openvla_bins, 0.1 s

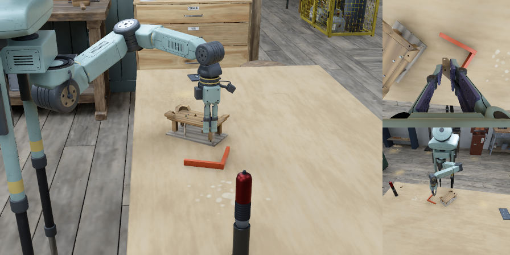R 58 -5 1598, 0 92 40, 21 39 -89, 17. Base. Camera 760, 0 -91 -41

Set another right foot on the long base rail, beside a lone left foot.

132 121 139 129 102 117 0 128 128 128
